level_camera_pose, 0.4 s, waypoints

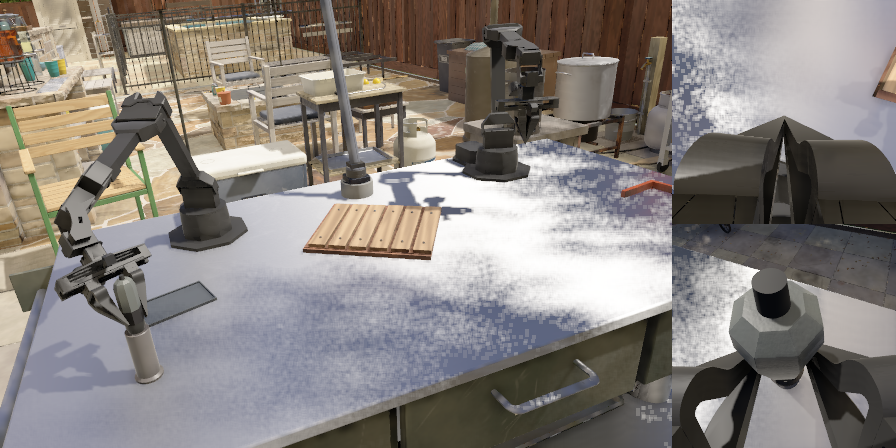R -364 450 693, 53 71 -47, -66 0 -75, 31. L 466 386 1310, -1 100 -8, -100 0 7, 0. Camera 574, -3 41 91, 100 8 0
R409613423553571453434500425031 L616596577499600492400500507000

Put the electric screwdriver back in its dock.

R409613423553571453434500425056 L616596577499600492400500507040
